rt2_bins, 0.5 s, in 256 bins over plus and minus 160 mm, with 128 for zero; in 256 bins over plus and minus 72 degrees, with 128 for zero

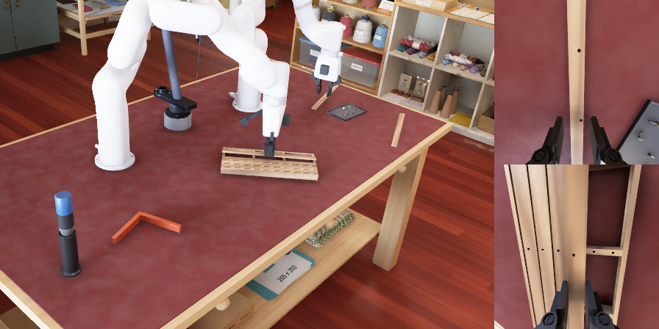R 403 33 58, 13 -16 -98, -62 75 -21, 20. L 226 624 50, 0 0 -100, 97 25 0, 34. Camera 1329 -1255 915, -53 68 -51, 76 65 8

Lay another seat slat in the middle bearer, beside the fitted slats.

0 129 129 120 128 126 129 211 129 126 112 128 128 128 157
